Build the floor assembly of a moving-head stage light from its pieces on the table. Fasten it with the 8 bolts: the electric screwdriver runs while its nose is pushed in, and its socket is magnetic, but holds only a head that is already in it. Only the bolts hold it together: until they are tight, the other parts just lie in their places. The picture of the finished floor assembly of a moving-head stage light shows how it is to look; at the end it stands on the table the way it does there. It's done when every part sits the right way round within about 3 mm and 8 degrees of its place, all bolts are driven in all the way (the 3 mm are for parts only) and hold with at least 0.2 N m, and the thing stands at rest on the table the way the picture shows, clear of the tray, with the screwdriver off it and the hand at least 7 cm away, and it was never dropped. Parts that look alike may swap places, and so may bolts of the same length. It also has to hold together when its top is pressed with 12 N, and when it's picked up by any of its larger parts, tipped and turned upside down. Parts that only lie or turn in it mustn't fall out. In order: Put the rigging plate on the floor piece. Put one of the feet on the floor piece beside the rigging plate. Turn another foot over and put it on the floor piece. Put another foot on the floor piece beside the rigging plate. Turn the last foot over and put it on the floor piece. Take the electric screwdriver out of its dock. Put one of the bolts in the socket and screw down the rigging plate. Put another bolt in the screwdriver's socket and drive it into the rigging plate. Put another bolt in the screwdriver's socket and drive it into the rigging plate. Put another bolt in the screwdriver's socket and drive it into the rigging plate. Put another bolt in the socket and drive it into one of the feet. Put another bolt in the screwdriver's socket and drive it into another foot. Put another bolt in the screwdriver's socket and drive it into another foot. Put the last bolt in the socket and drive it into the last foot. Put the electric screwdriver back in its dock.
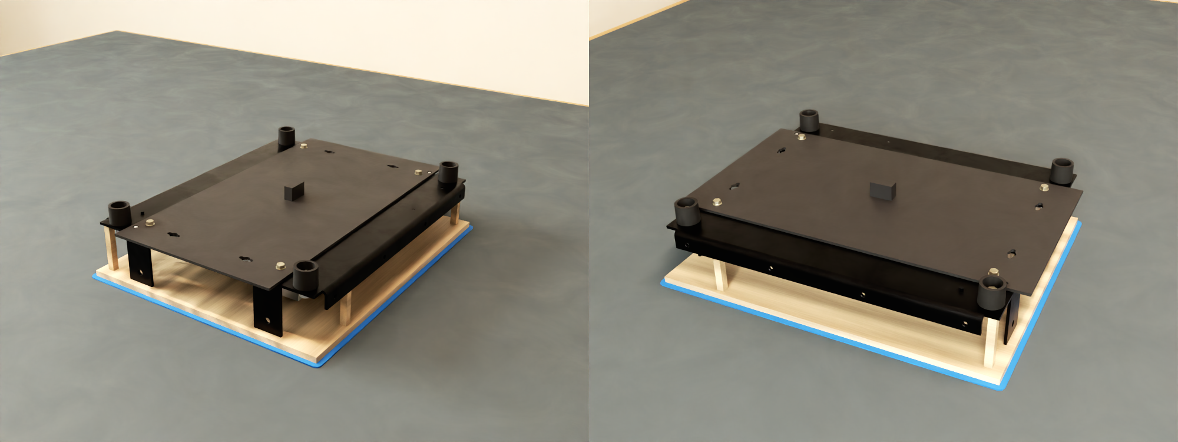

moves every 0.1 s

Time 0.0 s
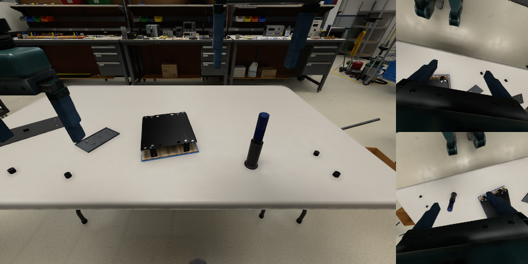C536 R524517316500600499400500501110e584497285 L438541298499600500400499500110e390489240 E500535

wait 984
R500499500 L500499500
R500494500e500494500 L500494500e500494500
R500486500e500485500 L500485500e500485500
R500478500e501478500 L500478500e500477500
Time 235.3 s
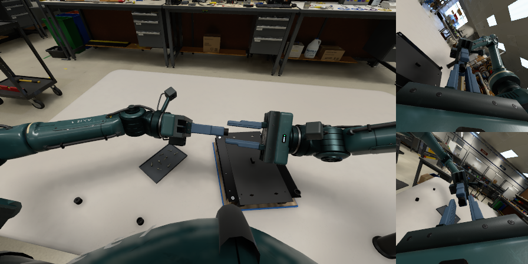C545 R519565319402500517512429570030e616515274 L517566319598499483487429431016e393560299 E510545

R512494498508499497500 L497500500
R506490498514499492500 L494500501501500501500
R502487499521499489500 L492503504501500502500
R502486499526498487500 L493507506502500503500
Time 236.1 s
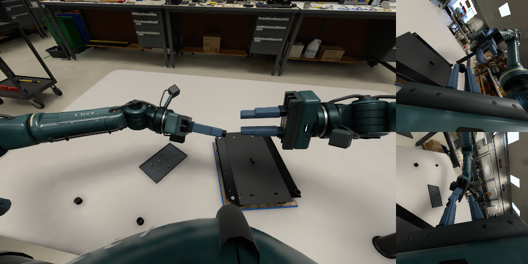C545 R525557318403521516481403513030e618503263 L518574325597515483497435424016e396555303 E510545

R511500497527493486500e503493486 L516522513508501514500e521477522
R512501497527492486500 L515522514509501516500
R513504497526490486500 L513522514509502516500
R512506497525489486500 L510521514509503515500
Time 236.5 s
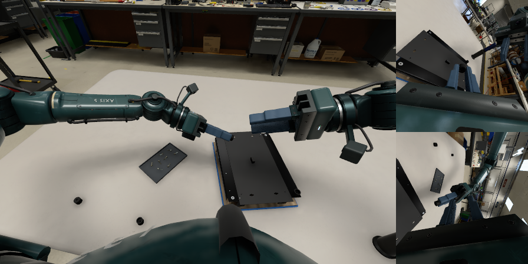C545 R530558316407535515462412470030e619500257 L524584331591538484508445417016e406545313 E510545

R513506498525488486500 L509520513509503516500
R513506498525488486500 L508518511508503516500
R513507498524487486500 L506517511508503516500
R513507498524486486500 L503516511508504516500
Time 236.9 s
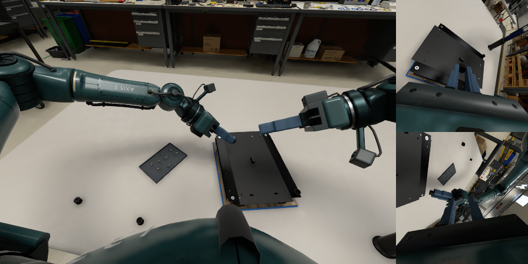C545 R536561315414548514456440433030e619497254 L528592336578561486515460410016e418533319 E510545

R514508498523485487500 L501515511508504515500
R515509497522484487500e503501494 L499514511508504515500
R515508496522483486500 L499512512507505516500
R515507496522482487500 L499510512507505516500
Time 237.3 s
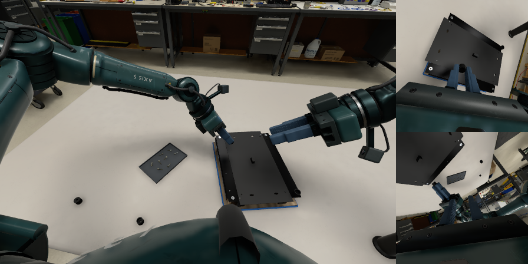C545 R543565314422561513467477408030e620496250 L528599341560579489516474405016e430524321 E510545

R515508496521481487500 L498509512507505516500
R516508497520480487500 L496508512506506516500
R517508497520479487500 L495507513506506516500
R518508497519479487500 L496505514506506516500
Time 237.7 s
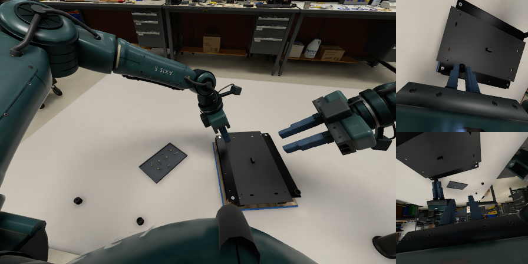C545 R550569312431571511496512401030e621496248 L526602347539592493512487402016e443519322 E510545

R517508497518478487500 L496504514505506516500e532492497
R517509497518477487500 L495503515504506516500
R517508497517477487500 L494503515504506516500
R517507497515476488500 L494504513504506515500e524507499
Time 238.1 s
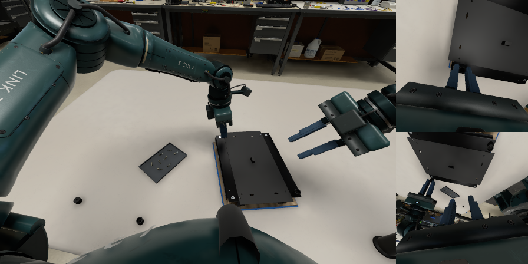C545 R556574307442581510534536413030e619498242 L521606350514599497505496400016e454519317 E510545

R517507497514476488500 L496504510503505512500
R518507497514475488500 L497505508502503509500
R519506496513474488500 L498506503501502505500
R519506496512474489500 L499505500
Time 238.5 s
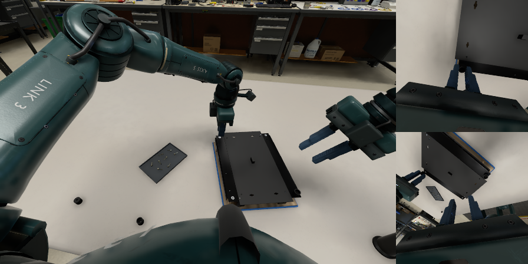C545 R565575310452587508566542438030e623498244 L522606357501600499500499400016e463521320 E510545

R519506496511473489500e505507496 L500503500
R519505496511472489500
R520505496510473489500
R520505496508472489500 L500500500
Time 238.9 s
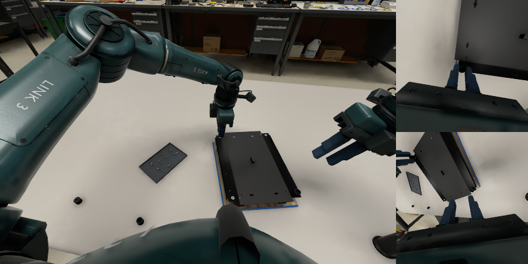C545 R573580304466594506593534484030e622502238 L520609353500600499499499400016e461523317 E510545

R520506495507472489500
R521506495506472489500
R522506495505471489500
R523507496504471490500
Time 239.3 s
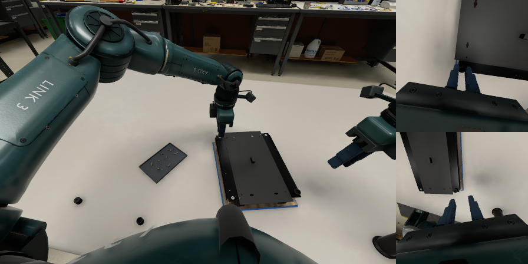C545 R582582303480598504594518529030e623504237 L520609353500600500499500400016e461523317 E510545

R523507496503471490500
R522508497502471490500
R521510497501471491500
R519512497500474492500
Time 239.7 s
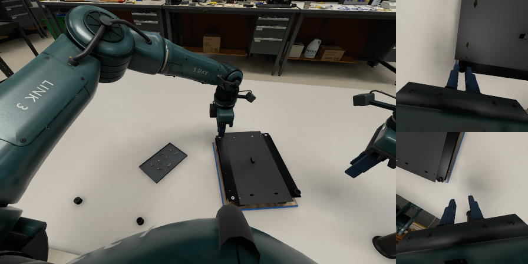C545 R592586301493600501574504568030e625506236 L520609353500600499499499400016e461523317 E510545

R514510498500481494500
R508508500500487496500
R503505501
hold
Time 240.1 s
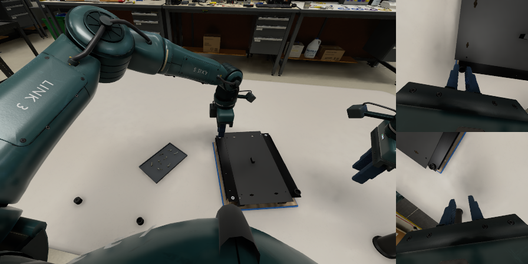C545 R596589301500600500558500582030e625507237 L520609353500600499499499400016e461523317 E510545

R500500500500500500500
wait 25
L499501500
L498503500e496505502
L497505500
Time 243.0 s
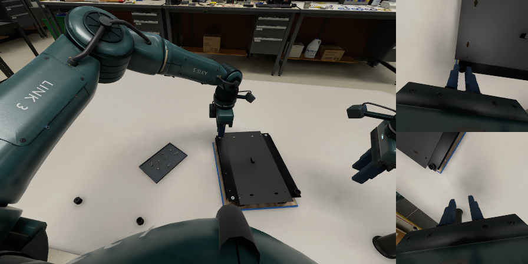C545 R596589301500600500558500582030e625507237 L519609353500600500499500400016e460524317 E510545

L498506499500500501500
L500505500501500501500e499506502
Re502502499 L501505500
L500500500e501498499
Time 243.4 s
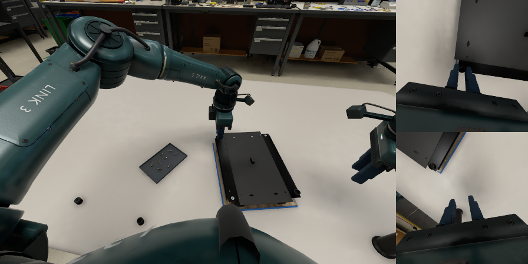C545 R596590301500600500557500582030e626508238 L519612353499600500500500400016e460527318 E510545

Re499500500
hold
hold
hold
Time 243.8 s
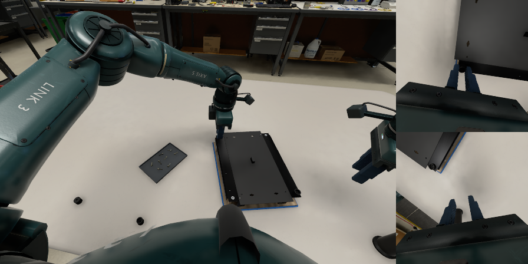C545 R596589301500600500558500582030e625507237 L519611353500600500499500400016e460525318 E510545

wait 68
L501499500
hold
L501500500
L501501500
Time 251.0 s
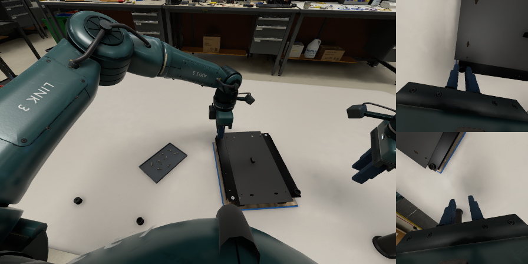C545 R596589301500600500558500582030e625507237 L519610353500600500499500400016e460525318 E510545

L501502500
hold
hold
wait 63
L500502500500500500515
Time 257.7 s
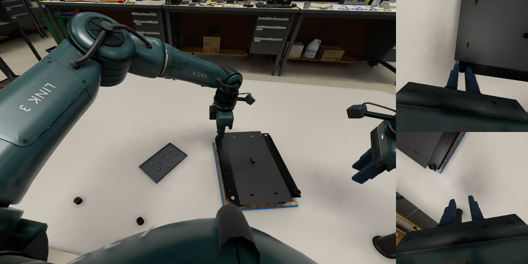C545 R597588301500600500558500582030e626506238 L521610353500600500500500400016e462524318 E510545

L500502500500500500512
hold
hold
hold
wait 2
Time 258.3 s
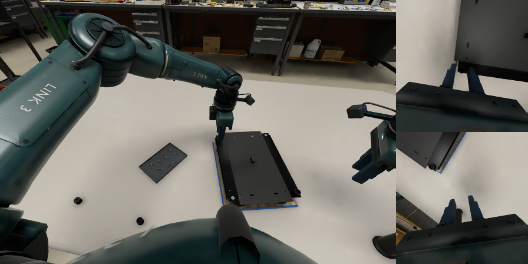C545 R596589301500600500558500582030e625507237 L519611353500600500499500400028e461525318 E510545

L500495500
L500490499
L500483499
L500479499
